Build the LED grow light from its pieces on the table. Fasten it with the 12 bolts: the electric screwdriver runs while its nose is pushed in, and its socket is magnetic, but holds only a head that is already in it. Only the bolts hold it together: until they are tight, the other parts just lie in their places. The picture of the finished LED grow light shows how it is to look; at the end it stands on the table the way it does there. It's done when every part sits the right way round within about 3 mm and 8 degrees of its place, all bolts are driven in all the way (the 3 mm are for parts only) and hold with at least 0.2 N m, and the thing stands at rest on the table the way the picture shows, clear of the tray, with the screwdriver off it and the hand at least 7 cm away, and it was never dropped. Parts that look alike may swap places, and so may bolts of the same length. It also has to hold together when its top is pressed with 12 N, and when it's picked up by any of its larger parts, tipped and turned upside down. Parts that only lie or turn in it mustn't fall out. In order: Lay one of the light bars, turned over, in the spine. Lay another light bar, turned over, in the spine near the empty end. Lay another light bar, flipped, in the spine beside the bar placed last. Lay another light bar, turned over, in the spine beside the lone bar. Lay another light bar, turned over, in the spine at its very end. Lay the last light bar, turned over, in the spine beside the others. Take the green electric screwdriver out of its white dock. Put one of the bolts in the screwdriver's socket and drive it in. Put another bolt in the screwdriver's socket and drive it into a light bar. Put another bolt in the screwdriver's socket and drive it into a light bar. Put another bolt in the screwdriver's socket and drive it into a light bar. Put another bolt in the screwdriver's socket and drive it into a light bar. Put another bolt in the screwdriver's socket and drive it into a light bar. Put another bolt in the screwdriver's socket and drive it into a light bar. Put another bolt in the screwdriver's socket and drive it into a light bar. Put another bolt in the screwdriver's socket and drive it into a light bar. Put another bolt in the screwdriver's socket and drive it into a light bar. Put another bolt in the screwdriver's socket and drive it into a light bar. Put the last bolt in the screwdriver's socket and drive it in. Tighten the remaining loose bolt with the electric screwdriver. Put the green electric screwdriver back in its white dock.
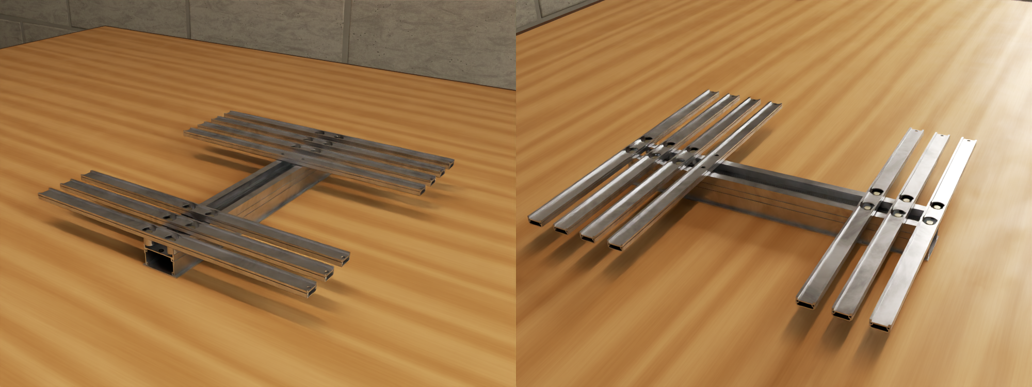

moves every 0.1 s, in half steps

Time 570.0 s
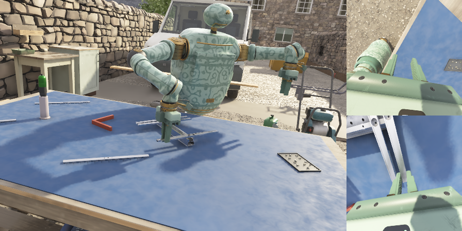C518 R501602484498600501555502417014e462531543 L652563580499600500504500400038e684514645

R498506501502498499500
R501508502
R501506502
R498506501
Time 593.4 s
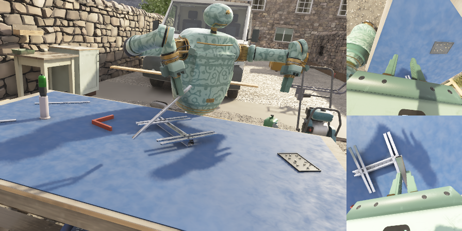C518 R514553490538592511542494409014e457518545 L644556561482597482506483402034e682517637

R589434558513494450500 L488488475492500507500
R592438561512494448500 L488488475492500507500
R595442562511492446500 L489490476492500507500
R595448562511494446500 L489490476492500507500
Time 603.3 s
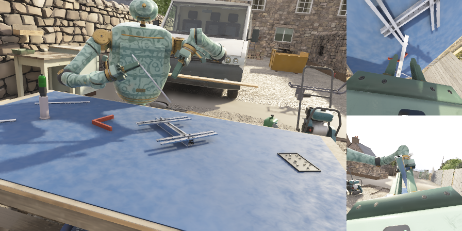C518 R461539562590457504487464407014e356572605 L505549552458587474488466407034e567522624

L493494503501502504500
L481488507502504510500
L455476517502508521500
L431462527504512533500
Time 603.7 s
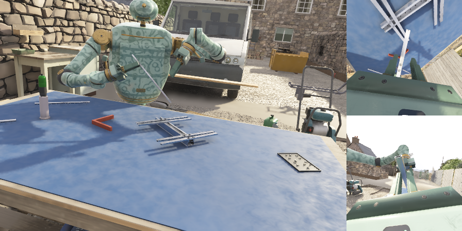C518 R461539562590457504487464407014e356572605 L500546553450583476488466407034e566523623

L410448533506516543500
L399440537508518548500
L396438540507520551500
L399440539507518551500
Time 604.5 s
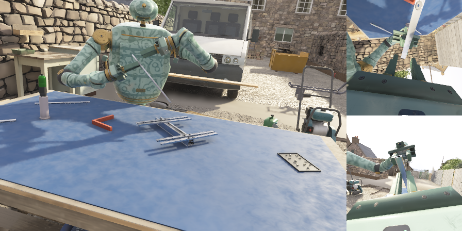C518 R461539562590457504487464407014e356572605 L465528565410544497487466407034e554539616

L463518499
L471518498
L482512498
L491506499
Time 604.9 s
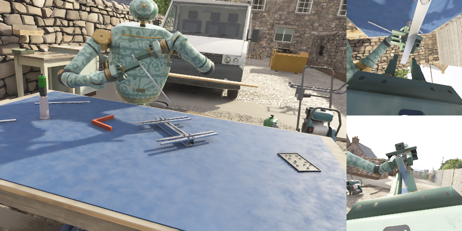C518 R461539562590457504487464407014e356572605 L457532565409542498487467407034e550541615

hold
L501500502500500500466
hold
hold
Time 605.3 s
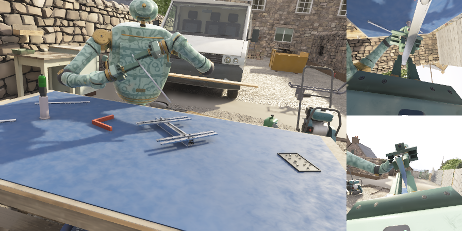C518 R461539562590457504487464407014e356572605 L457532565409541498487467407014e550542615

hold
hold
hold
hold
L498498501
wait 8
R501500502500500500524
hold
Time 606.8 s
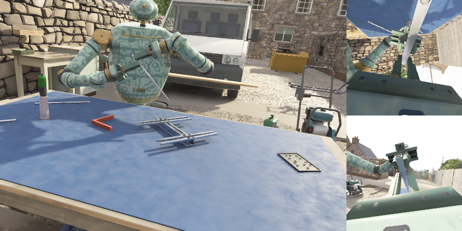C518 R461539562590457504487465407034e356572605 L457532565409542498487467407014e550541614

hold
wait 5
L501498502
R496502500 L505496502
R489506500 L510492503
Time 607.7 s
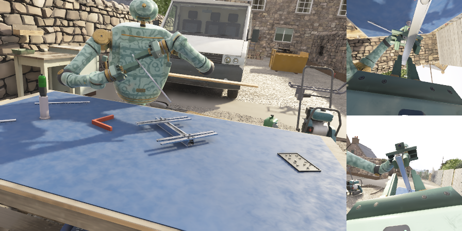C518 R461540562590457504487465407038e356572605 L457532565409541498487467407014e550541615

R474516499 L519488504
R461526498 L524488501501498497500
R454532497500500504500 L521510494507494491500
R454532497500500511500 L513540484514488482500
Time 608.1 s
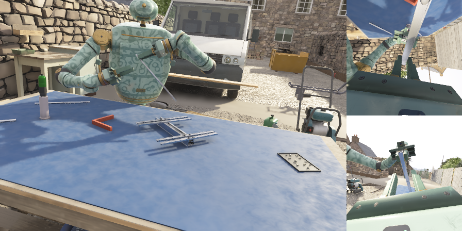C518 R453545561591458504488464407038e351571609 L462531565410544497488469406014e553540616

R462526495499500524500 L508574471523478470500
R471522496499498541500 L507598463528470461500
R474518495498498556500 L508610460529464459500
R474518493496500568500 L510612460526460458500
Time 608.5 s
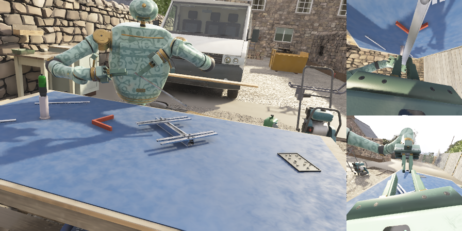C518 R446550560599491505501461408038e339557608 L463554556428569490506492400014e550536613

R470516494497500570500 L510612460525458458500
R466516496498500572500 L509614458523456459500
R464516495498500572500 L508610460519456460500
R463514493498500572500 L510606464513456463500
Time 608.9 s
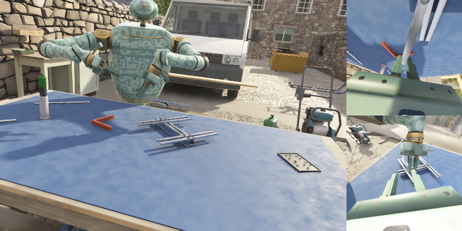C518 R439553559591542505521465409038e333534603 L465578547455588485536503407014e541535608

R462514491498500572500 L508598471508464471500
R460514492497500574500 L505592481505474479500
R458512492497500574500 L503576490502486489500
R458508492498500572500e544444453 L499556498
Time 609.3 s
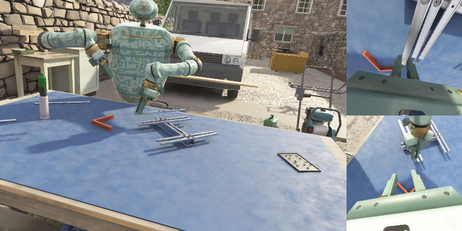C518 R430556557557582503536479409038e337524595 L466596543470594482551500414014e532540606

R458506492498500572500 L500534500
R457504495498500572500 L500518500500500500500
R462502495497500565500
R469500497498498555500
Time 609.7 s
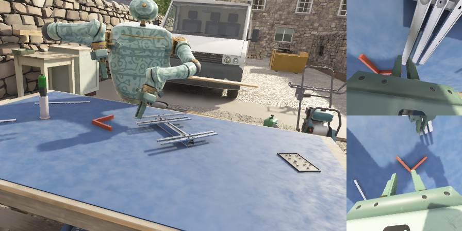C518 R421557555512599501541496409038e348512587 L466600543470594482551500414014e531543607

R481498501499498537500 L499498503
R491498504501498519500
R497500503
hold
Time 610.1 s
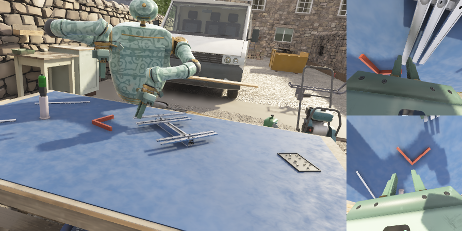C518 R419557555499600501541501409038e353507584 L466600543470594482551500414014e531543607

hold
hold
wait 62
L501500502
L501502502
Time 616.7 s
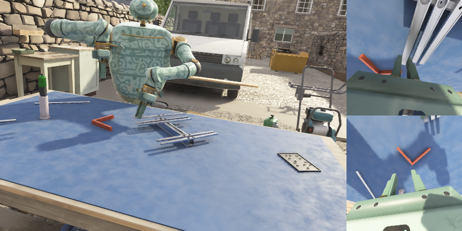C518 R419557555499600502542502409038e353507584 L466600543470594482551500414014e531543607

L500504500
L500506500502500499500
L500508500
L501508502
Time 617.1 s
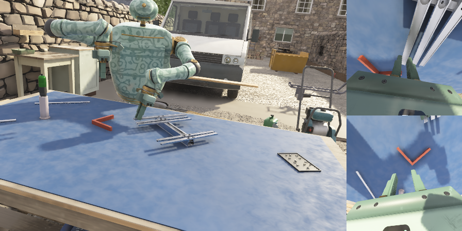C518 R419557555499600502542502409038e353507584 L466602543470594483551501414014e530543607

L501508502
L500508500
L500508500
hold
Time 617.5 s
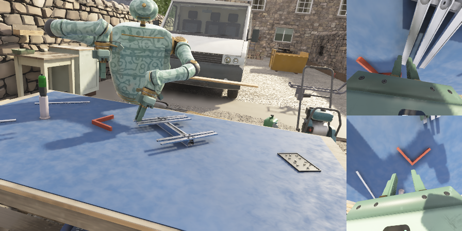C518 R419557555499600502542502409038e353507584 L466604543470594483551501414014e529544607

hold
hold
hold
hold
hold
L501500502
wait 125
L498500501498500501514
L498500501498500501508
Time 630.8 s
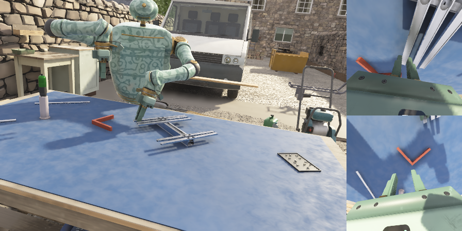C518 R419557555499600502542502409038e353507584 L466604543470594482551500414027e529544607

hold
hold
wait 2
R499498498 L500496500
R495498493 L501490502
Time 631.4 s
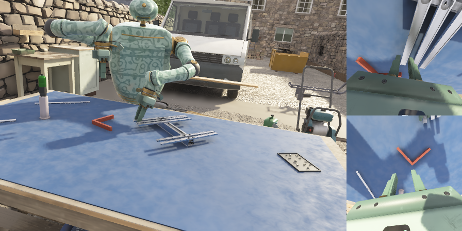C518 R419557555499600502542502409038e353507584 L466604543470594482551500414022e530545607

R482492481 L501474502
R466484462498498501500 L503454503
R450480442 L514440508501504497500
R435480433500496500500 L531436518502508493500
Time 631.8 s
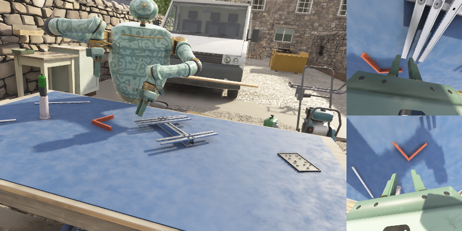C518 R414555549499600501543501410038e351506585 L467597544470594482551500414022e532540606

R423482429500496500496 L553442533500514489500
R419486430498496501500 L576456546499522487500
R415496434499496503500 L592468555501528485500
R409506441499496503500 L597476557502530484500
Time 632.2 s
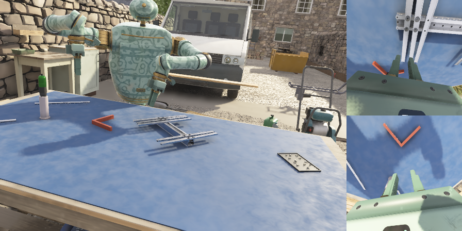C518 R395552532499600502546502411034e349504587 L482585553477596485537495407022e547532610

R408516450498496501500 L593480558504528483500
R404524458498496501500 L596480559504528483500
R402534467498496501500 L598480561504530483500
R403540476498496501500 L598480561507530484500
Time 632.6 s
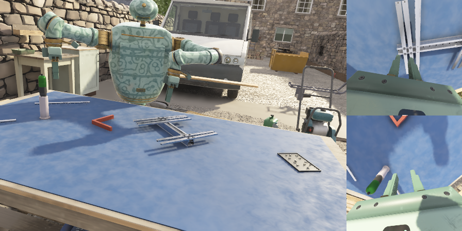C518 R375557522500600501548502412034e346506589 L502581565486599491516493402022e562524620

R405546483499496503500 L594480560507530484500
R406554489501496502500 L596478559507530484500
R407558497500496500500 L593480556508528486500
R408562506498496501500 L582482550506524489500
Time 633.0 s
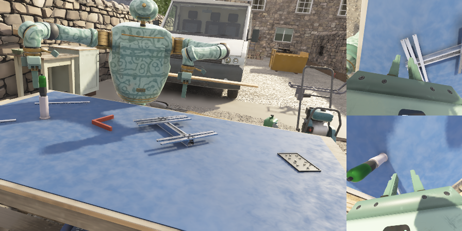C518 R355568520499600502551502414034e342512591 L522577577495600497494497400022e574517632

R412564511 L560486539505518492500
R417564513498498501500 L535490523504512494500
R417568519498496501500 L517496511
R421570524 L506498504
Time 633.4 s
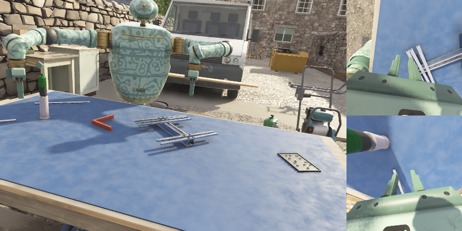C518 R337582523499600501553501415034e338518595 L531575582498600499485499401022e578515638

R426574524501498502500 L501500504502500499500
R436576523501498502500
R453572518 L500500500
R471562513
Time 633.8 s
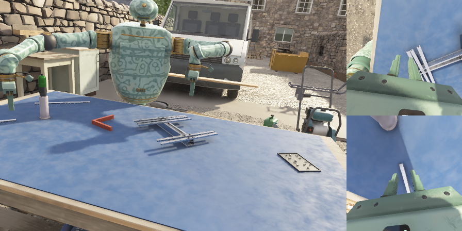C518 R323599527499600502554502416034e337525596 L531575582499600500485500401022e578515638

R488542507
R496522501
R500508500
R500502500
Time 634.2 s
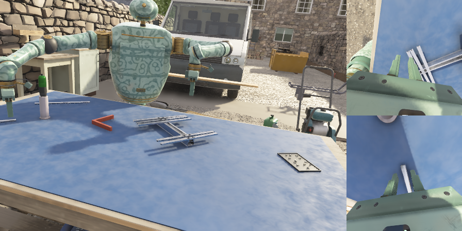C518 R322605528498600502554502416034e338529595 L531575582499600500485500401022e578515638

hold
hold
hold
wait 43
R501502502
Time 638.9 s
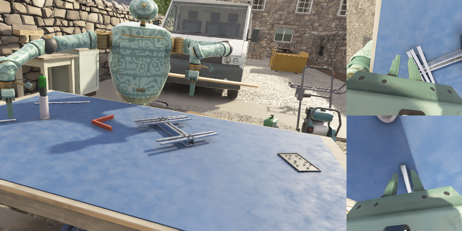C518 R322605528498600501554502416034e338529595 L531575582499600500485500401022e578515638

R501504502
R498508501
R500512500
R500516500
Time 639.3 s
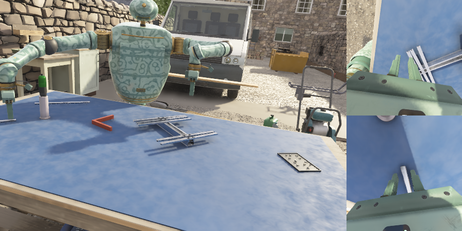C518 R322608528498600501554502416034e339530595 L531575582499600500485500401022e578515638

R501518502
R501518502
R500514500
R500508500
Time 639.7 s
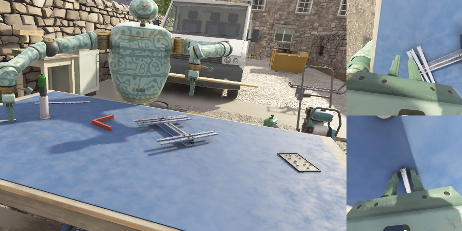C518 R321611528498600501554502416034e340532594 L531575582499600500485500401022e578515638

R500504500
hold
R501500502499500498466
hold
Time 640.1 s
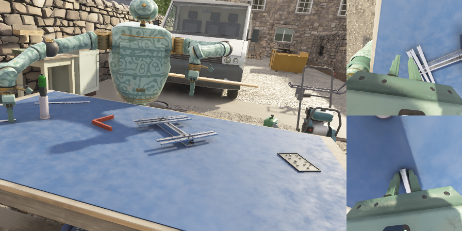C518 R322612528499600501554501416014e340532594 L531575582499600500485500401022e578515638

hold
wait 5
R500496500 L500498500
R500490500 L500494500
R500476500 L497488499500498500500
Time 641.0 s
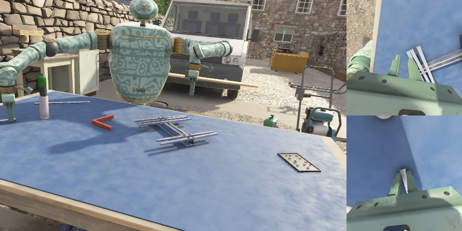C518 R322610528499600501554502416014e340532594 L531574582499600500485500401022e578515638

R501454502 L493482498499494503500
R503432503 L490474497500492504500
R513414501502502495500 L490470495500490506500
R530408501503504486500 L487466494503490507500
